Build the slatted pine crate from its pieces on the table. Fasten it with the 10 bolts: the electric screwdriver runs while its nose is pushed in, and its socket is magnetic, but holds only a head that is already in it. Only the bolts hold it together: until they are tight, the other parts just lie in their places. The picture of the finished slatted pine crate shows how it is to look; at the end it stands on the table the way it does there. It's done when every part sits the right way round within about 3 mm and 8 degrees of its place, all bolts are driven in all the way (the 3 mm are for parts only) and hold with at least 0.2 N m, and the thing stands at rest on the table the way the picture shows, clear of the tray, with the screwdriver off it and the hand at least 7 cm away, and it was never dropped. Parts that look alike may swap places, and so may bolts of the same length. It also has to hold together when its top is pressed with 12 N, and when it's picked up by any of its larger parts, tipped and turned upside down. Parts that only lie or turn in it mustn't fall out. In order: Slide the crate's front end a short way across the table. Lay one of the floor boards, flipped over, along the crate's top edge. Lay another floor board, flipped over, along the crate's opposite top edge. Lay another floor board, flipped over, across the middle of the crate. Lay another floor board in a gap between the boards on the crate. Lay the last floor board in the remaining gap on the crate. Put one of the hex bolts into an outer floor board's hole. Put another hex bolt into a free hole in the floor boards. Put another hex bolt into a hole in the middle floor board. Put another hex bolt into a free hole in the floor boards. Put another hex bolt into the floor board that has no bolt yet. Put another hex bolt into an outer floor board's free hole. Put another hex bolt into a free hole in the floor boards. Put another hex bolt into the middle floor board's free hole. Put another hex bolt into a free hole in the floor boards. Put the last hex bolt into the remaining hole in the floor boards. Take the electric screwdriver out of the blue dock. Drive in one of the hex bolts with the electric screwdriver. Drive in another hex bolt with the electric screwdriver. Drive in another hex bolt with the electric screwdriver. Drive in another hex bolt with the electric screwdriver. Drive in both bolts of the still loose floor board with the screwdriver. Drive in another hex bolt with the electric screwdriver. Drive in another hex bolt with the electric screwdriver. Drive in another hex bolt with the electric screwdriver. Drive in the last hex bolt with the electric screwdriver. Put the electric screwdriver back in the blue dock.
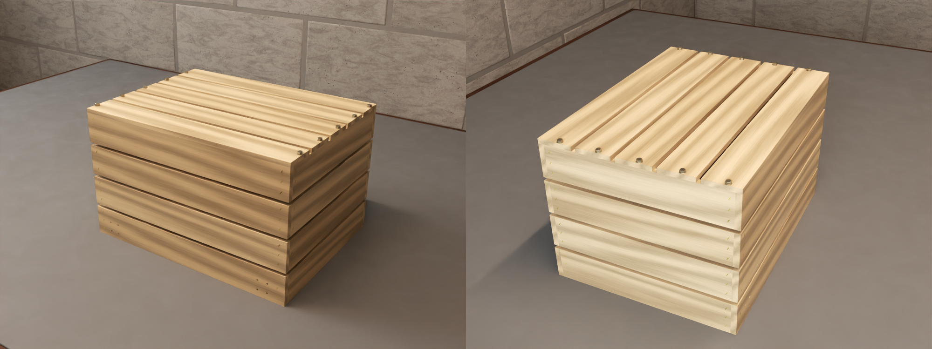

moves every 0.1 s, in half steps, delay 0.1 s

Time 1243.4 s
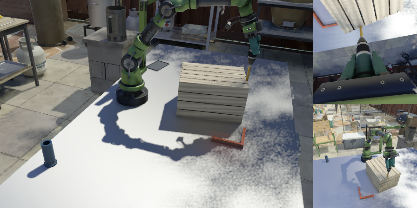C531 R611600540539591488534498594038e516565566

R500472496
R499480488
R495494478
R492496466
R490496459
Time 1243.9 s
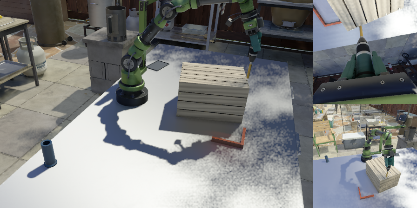C531 R611596534540591487534498594038e516566564

R492500458
R494504466
R497502480
R497500490
hold
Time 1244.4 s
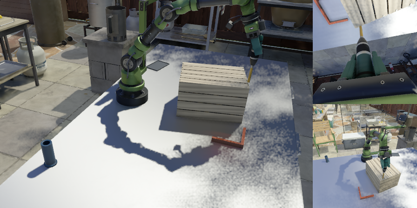C531 R610597528540591487534498594038e517566561

hold
hold
hold
hold
hold
R500498500
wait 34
R500498500502500500500
hold
R500500502
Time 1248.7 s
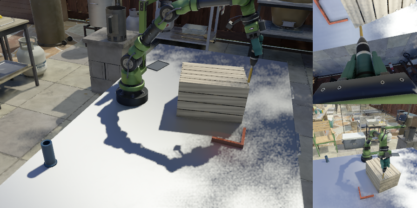C531 R610597528540591488534497594038e517567561

R500500502
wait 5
R500498500
R500502500
R502508500498500500500
R502510502
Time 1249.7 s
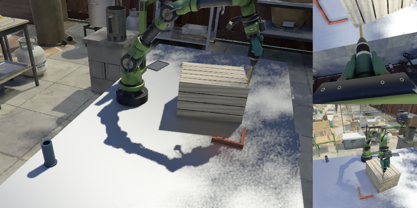C531 R610598528540591488534498594038e517566561

R500512502
R498512500
R500514500
R500514500
R500514500
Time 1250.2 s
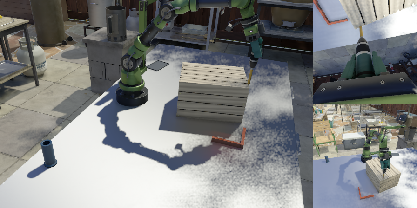C531 R610600528541590487534498594038e516566562

hold
R500512498
hold
R502514500
R502514500
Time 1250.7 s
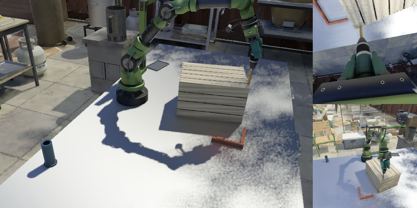C531 R610601528541590487534498594038e515565562

R500514500
R500514498
R500516498
hold
hold
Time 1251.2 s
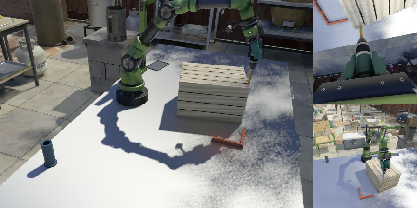C531 R610601528541590487534498594038e515565562

R502516500
hold
hold
hold
R500516498
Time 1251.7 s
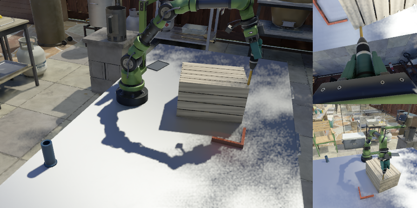C531 R610601528541590487534498594038e515565562

hold
R502518498
hold
hold
hold
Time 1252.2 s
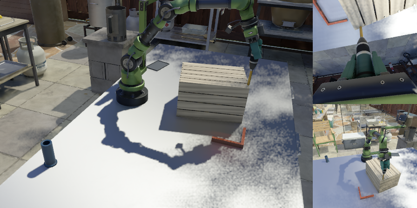C531 R610601528541590487534498594038e515565562

hold
hold
hold
R500518500
hold
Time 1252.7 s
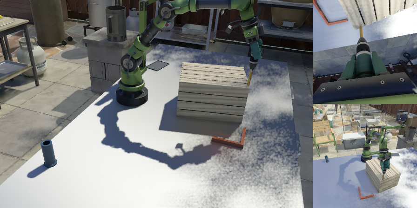C531 R610602528541590487534498594038e515565562

hold
hold
hold
R502518498
hold
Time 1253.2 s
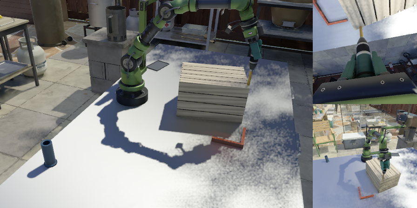C531 R610602528541590487534498594038e515565562

hold
hold
R502518500
hold
R500518498
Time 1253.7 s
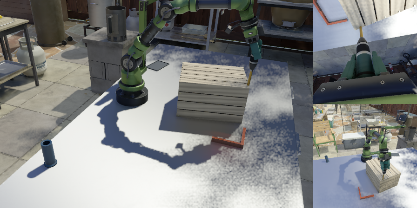C531 R610602528541590487534498594038e515565562

hold
hold
hold
hold
hold
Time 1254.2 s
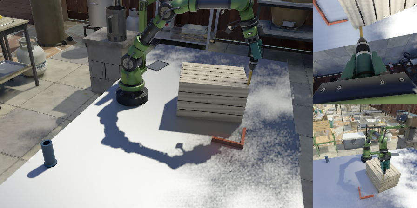C531 R610602528541590487534498594038e515565562

hold
hold
hold
hold
hold
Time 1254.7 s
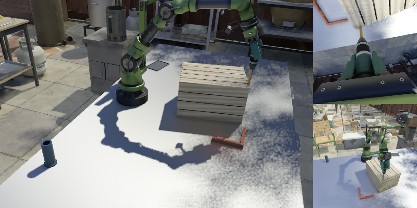C531 R610602528541590487534498594038e515565562

hold
hold
hold
hold
hold
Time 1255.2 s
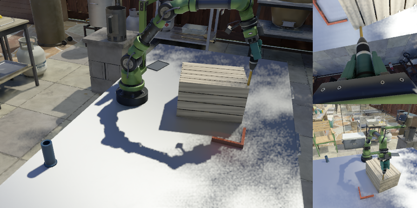C531 R610602528541590487534498594038e515565562

hold
hold
hold
hold
hold
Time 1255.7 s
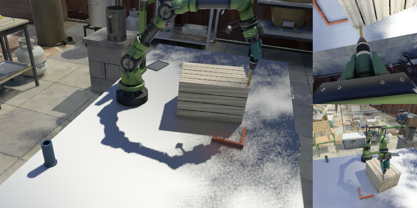C531 R610602528541590487534498594038e515565562

hold
hold
hold
hold
hold
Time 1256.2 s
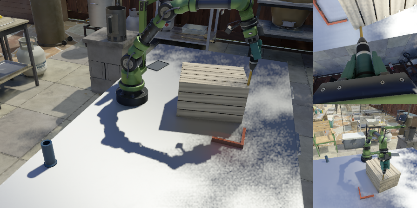C531 R610602528541590487534498594038e515565562

hold
hold
hold
hold
hold
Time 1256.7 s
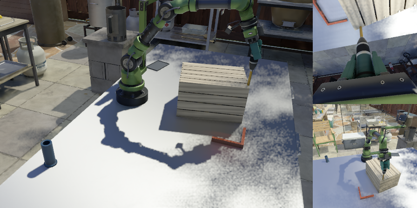C531 R610602528541590487534498594038e515565562

hold
hold
hold
hold
hold
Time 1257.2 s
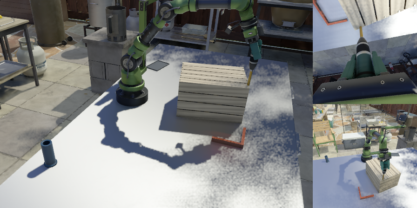C531 R610602528541590487534498594038e515565562

hold
hold
hold
hold
hold
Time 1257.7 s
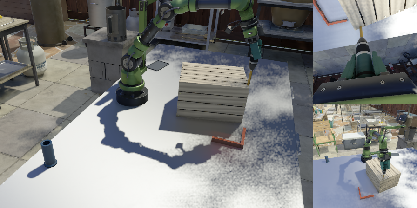C531 R610602528541590487534498594038e515565562

hold
hold
hold
hold
hold
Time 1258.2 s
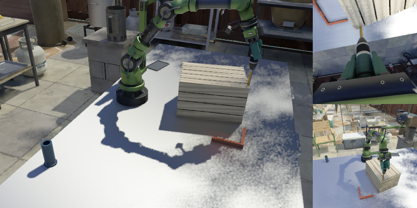C531 R610602528541590487534498594038e515565562

hold
hold
hold
hold
hold
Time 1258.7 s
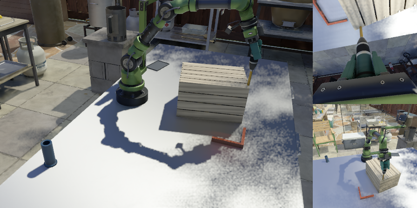C531 R610602528541590487534498594038e515565562

hold
hold
hold
hold
hold
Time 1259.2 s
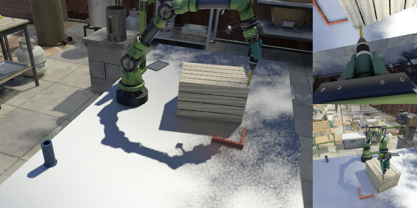C531 R610602528541590487534498594038e515565562

hold
hold
hold
hold
hold
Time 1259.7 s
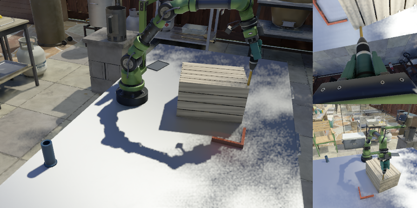C531 R610602528541590487534498594038e515565562

hold
hold
hold
hold
hold
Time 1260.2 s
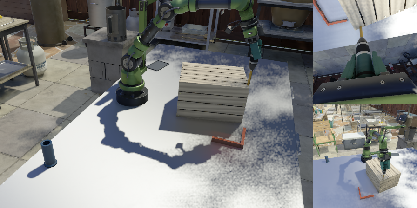C531 R610602528541590487534498594038e515565562

hold
hold
hold
hold
hold
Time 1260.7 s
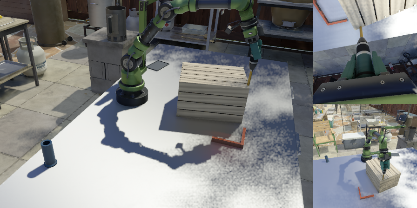C531 R610602528541590487534498594038e515565562

hold
R502516498
R502506500
R500496500
R500488500
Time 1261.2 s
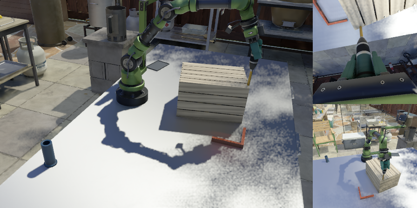C531 R610601528541590487534498594038e515565562

R502482498
R500472498
R500468498
R498478494
R493484486500502500500
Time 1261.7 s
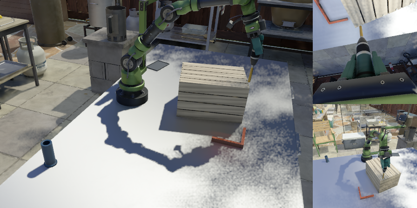C531 R610596527540591487534498594038e518567561

R486480471500506500500
R479478453500512498500
R468480434500516498500
R460486420498518498500
R451494415498520498500
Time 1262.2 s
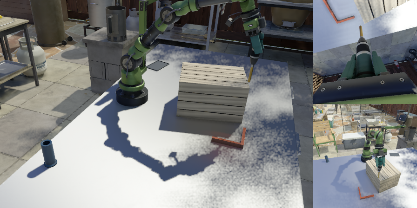C531 R603591513539590482544498590038e516568556

R445500415498520498500
R441506415498520498500
R439510419498522498500
R436512423498522498500
R434514426500520498500
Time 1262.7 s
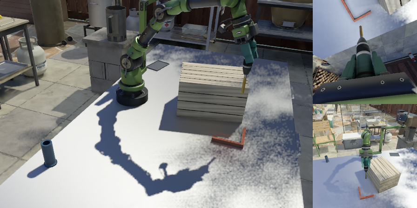C531 R588594491537589474561498579038e509564552

R430514426498520498500
R428512426498520498500
R424508432498522498500
R422508434498522498500
R420506434498520498500
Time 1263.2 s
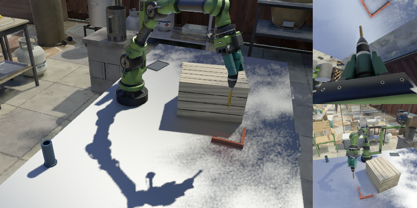C531 R569597471533588465575498566038e501562549

R418506434498520500500
R412504439498522500500
R407504445498522498500
R403506449498520498500
R403510453498520500500
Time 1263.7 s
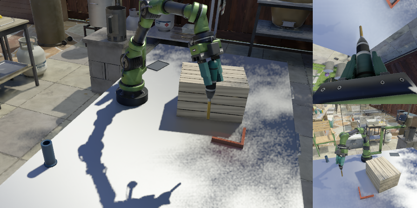C531 R542599453526587458587497549038e495561547

R403508457498522500500
R402508459498522498500
R402508465496520498500
R400510469496520500500
R402510473498522500500
